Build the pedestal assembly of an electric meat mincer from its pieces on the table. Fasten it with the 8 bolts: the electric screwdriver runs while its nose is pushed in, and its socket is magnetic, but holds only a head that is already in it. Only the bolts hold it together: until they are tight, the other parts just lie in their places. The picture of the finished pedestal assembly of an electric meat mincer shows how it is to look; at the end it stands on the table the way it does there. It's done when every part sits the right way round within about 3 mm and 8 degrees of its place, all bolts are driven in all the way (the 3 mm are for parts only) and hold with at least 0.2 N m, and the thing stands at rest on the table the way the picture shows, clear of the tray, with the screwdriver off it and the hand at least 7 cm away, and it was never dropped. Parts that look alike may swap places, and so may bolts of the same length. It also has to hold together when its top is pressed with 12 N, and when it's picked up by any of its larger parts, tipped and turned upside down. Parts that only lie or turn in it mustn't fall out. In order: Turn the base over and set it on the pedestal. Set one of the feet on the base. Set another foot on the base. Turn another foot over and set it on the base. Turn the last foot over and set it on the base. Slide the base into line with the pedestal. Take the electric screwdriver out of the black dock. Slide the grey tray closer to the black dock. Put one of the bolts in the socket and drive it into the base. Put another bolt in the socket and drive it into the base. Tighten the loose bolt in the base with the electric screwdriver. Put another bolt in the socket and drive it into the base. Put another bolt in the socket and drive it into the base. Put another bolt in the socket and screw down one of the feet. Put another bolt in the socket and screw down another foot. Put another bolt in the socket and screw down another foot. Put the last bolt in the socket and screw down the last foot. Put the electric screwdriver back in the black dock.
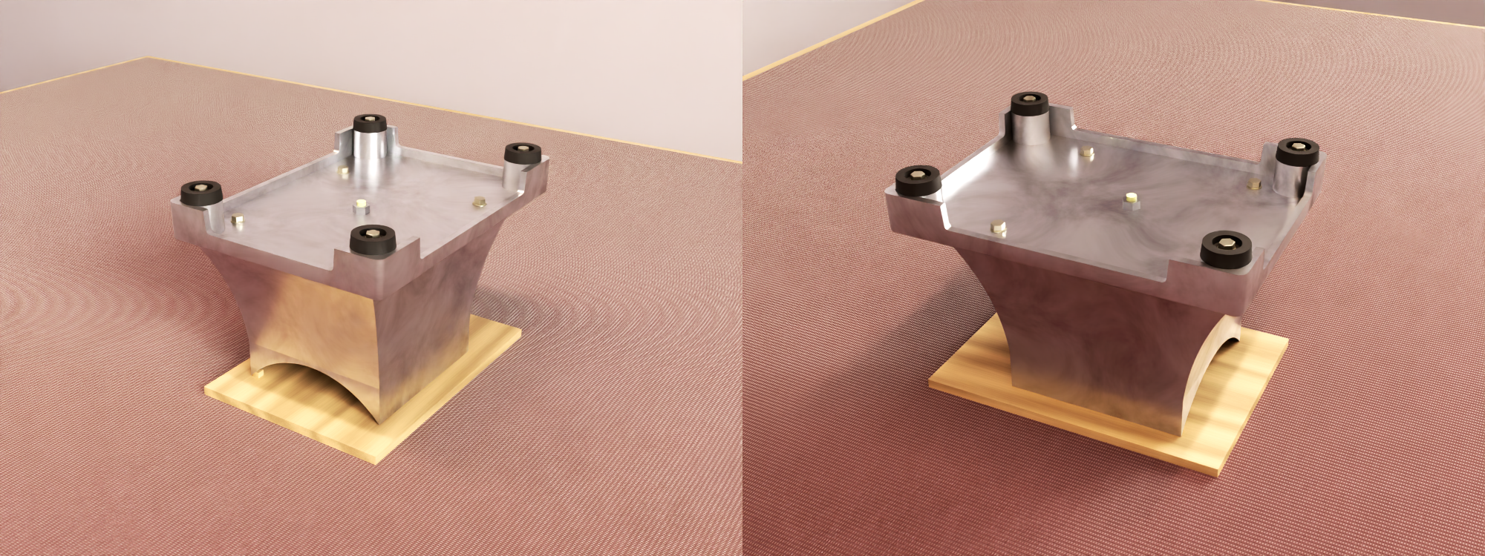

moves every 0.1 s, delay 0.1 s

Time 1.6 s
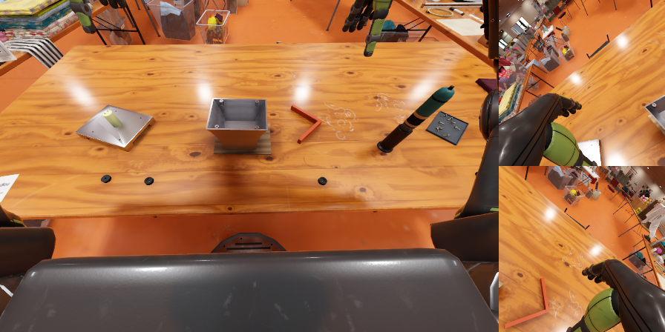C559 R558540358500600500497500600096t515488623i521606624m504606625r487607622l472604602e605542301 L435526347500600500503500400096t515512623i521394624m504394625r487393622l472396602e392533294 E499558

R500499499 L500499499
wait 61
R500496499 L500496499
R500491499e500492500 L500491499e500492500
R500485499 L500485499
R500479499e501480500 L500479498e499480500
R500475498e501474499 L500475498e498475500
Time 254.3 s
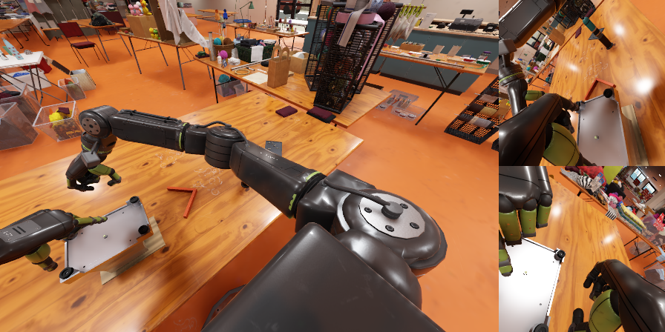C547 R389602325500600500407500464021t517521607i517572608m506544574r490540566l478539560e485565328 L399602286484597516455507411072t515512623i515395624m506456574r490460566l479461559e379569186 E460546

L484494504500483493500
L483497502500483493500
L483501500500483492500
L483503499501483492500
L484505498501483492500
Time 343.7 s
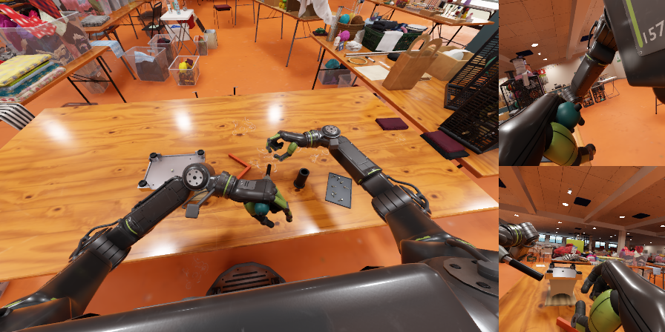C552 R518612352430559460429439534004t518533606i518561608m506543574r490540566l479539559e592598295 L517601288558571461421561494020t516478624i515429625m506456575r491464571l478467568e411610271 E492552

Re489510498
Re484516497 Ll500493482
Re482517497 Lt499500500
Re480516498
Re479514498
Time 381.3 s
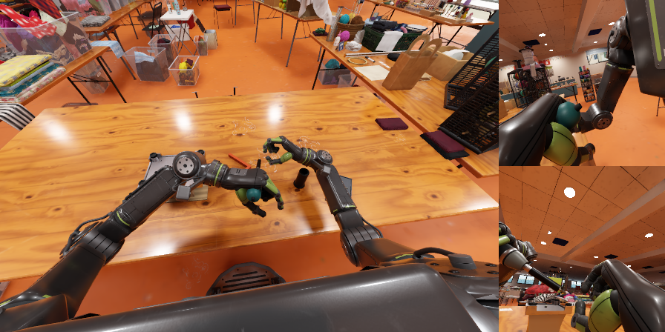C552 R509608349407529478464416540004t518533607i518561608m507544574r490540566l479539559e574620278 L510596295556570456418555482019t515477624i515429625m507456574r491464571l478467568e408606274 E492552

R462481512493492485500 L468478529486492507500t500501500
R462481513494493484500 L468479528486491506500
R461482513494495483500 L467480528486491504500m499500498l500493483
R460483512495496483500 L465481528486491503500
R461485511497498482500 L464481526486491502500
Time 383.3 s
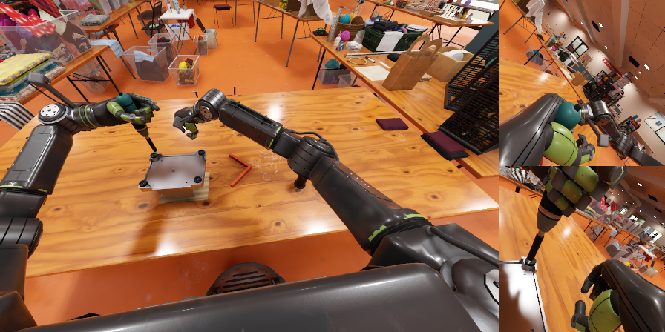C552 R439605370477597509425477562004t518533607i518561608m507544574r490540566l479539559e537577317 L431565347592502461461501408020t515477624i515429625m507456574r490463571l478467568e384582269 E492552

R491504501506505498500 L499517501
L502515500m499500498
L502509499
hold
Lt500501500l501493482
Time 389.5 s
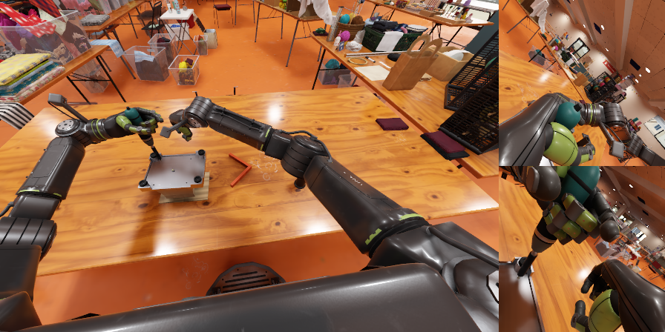C552 R435607371481597517428474564004t518533607i518561608m507544574r490540566l479539559e532575317 L430576348592500462462501408020t515478625i515429625m506456574r490463571l478467568e387586270 E492552

hold
L502498498
hold
L501499498t500499499m500500498r500494490
Ll500492484
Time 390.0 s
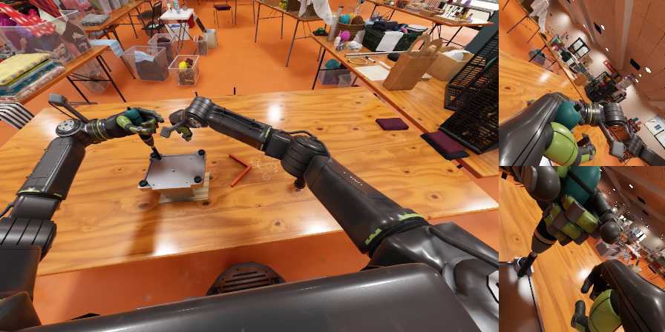C552 R435607371481597517428474564004t518533607i518561608m507544574r490540566l479539559e532575317 L430576348592501462462501408021t515478625i515429625m506456574r490463571l478467568e387586270 E492552

Lm501500498
L500498499
hold
L500498499
hold
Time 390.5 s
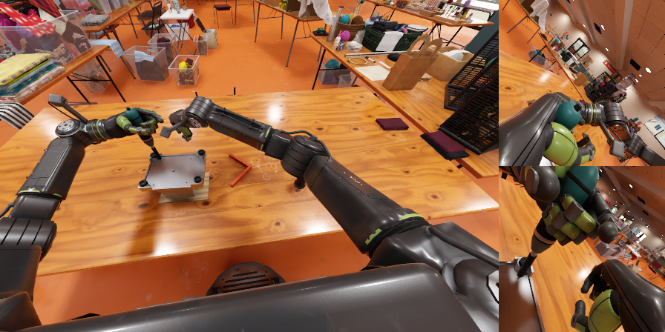C552 R435607371481597517428474564004t518533607i518561608m507544574r490540566l479539559e532575317 L430577348592501462462501408020t515477624i515429625m507456574r491463571l478466569e387586270 E492552

L501498500r499494490l500493483
L502499500
Lt499500501
hold
L502498498m499500499
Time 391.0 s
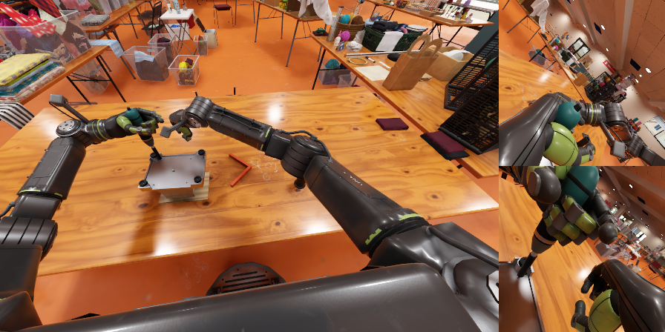C552 R435607371481597517428474564004t518533607i518561608m507544574r490540566l479539559e532575317 L430577349592500462462501408020t515478624i515429625m507456574r490463571l478467568e387586270 E492552

hold
L501498498
Lm500500498
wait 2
Lt500499499
Lr499494489
hold
Ll501493482
hold
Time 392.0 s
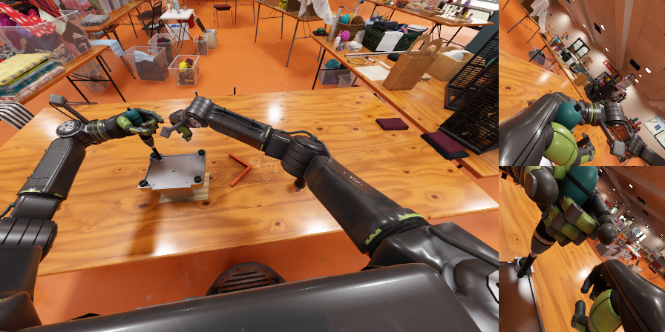C552 R435607371481597517428474564004t518533607i518561608m507544574r490540566l479539559e532575317 L430577348592500462462501408020t515477624i515429625m506456575r490464571l478467568e387586270 E492552

Lt501500500
Lr500494490
Lm501500498
hold
Ll500493483
hold
Lt500500501m500500498
hold
hold
Lm499500498
hold
hold
Lt499498499
Lm500499498
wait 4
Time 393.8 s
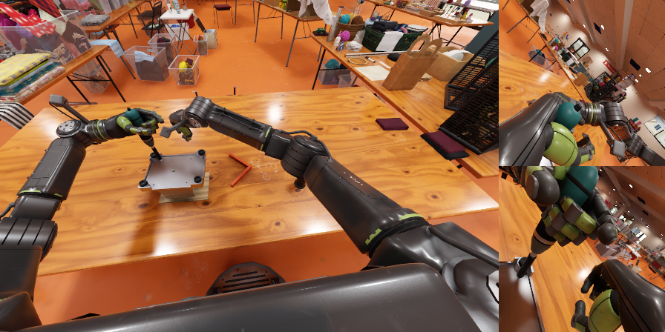C552 R435607371481597517428474564004t518533607i518561608m507544574r490540566l479539559e532575317 L430577348592500462462501408019t514477624i515429625m506456574r491463571l478467568e387586270 E492552

Lt501500500l501492483
hold
Lt500501500
Lm501500498
L502498499
L503498499t500500501l500493483
L504498500l501493483
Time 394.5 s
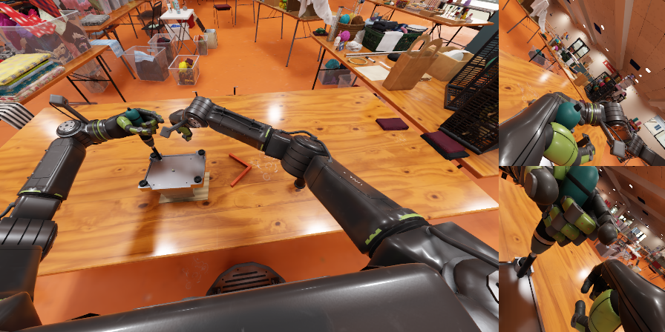C552 R435607371481597517428474564004t518533607i518561608m507544574r490540566l479539559e532575317 L430577348592500462462501408020t515478624i515429625m507456574r491463571l478467568e387586270 E492552

L504498501r499494490l500493483
Lm500500498
Ll501493483
Lm499500498l500493483
hold
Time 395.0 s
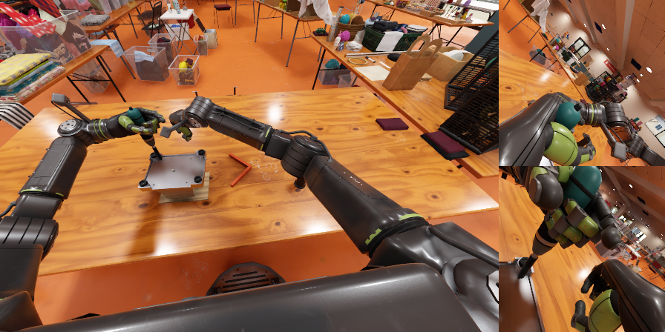C552 R435607371481597517428474564004t518533607i518561608m507544574r490540566l479539559e532575317 L431577349592501462462501408021t515478625i515429625m507456574r490464571l478467568e388586271 E492552

Lt500499499
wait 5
Ll501492483
hold
Lm501500499
hold
hold
Lm500500498r500494490
hold
hold
Lt500500501l500493483
hold
hold
Lm499500498
hold
hold
Lt501499499m500500498
hold
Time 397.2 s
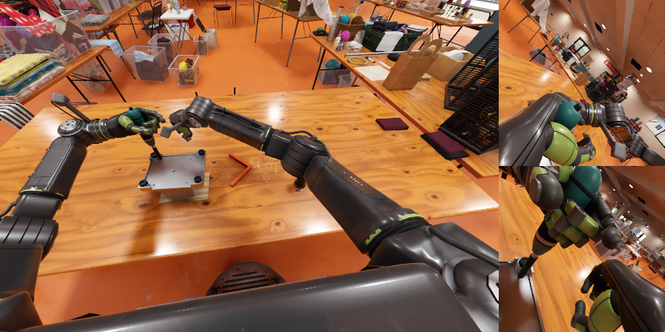C552 R435607371481597517428474564004t518533607i518561608m507544574r490540566l479539559e532575317 L431577349592501462462501408020t515478625i515429625m506456574r491463571l478467568e388586271 E492552

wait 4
L502498499t499500500r499494490
hold
L503498498m501500498
hold
hold
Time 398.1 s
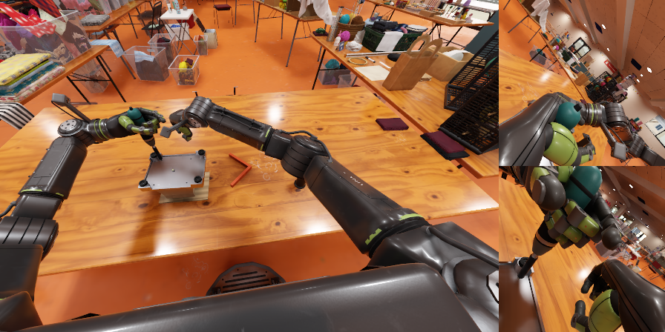C552 R436607371481597517428474564004t518533607i518561608m507544574r490540566l479539559e532575317 L431577349592501462462501408020t515477624i515429625m506456574r490464571l478467568e388586270 E492552

Lm500500498
Lt500500501
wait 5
Lm499500498
Lt500500499
hold
hold
hold
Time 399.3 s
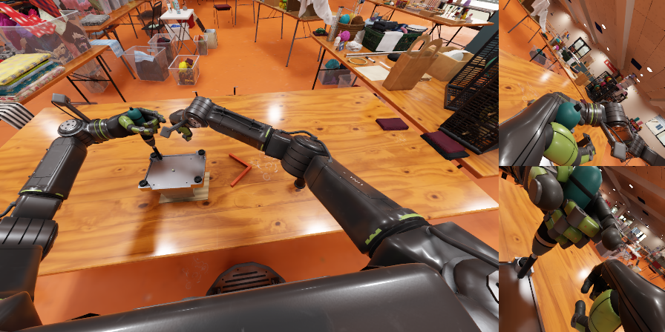C552 R436607371481597517428474564004t518533607i518561608m507544574r490540566l479539559e532575317 L431577349592501462462501408020t515477624i515429625m506456574r490464571l478467568e388586270 E492552

Lt500499500m500500498
hold
Lm501500498
Ll501492483
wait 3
Lr500493490
Ll501494484
Ll500493483
Lm499499498l501494484
Ll501492483
Lt501501501l500492483
L502497499m500500498r499494490
L503497500l501492483
Ll500493483
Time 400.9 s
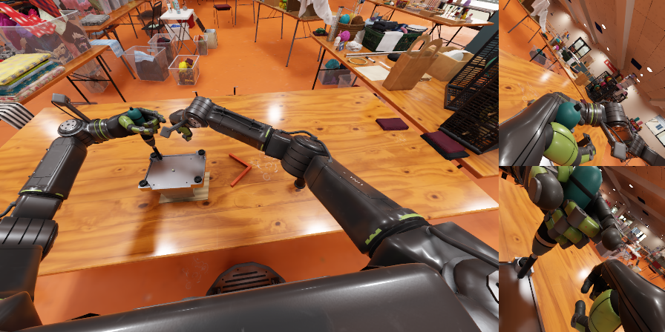C552 R436607371481597517428474564004t518533607i518561608m507544574r490540566l479539559e532575317 L431577349592501462462501408021t515479625i515429625m506456574r491463571l478467568e388586270 E492552

L502498499t500499500
hold
hold
Lt499498499
hold
Lm501500498
Lr500494489
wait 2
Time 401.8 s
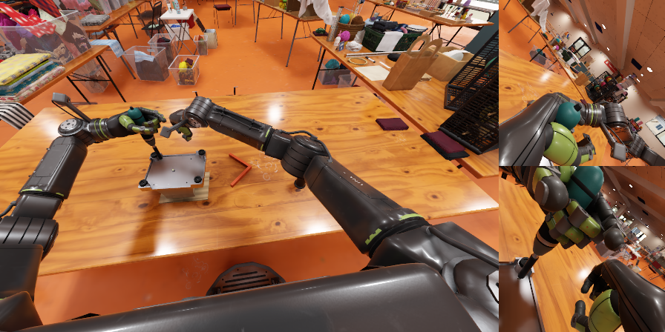C552 R436607371481597517428474564004t518533607i518561608m507544574r490540566l479539559e532575317 L431577349592501462462501408020t515478624i515429625m507456574r491463571l478467568e388586271 E492552

Lm500500498
Lt500501500
hold
hold
Lm499500498l501492483
hold
Lr499494490
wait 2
Lt500500501l501494484
hold
Lm500500498
Lt501499500l500493483
Lm501501498l501494484
Ll500492483
Ll501492483
Lm500500498l500492483
L501499498
Lt500500499
L500499499
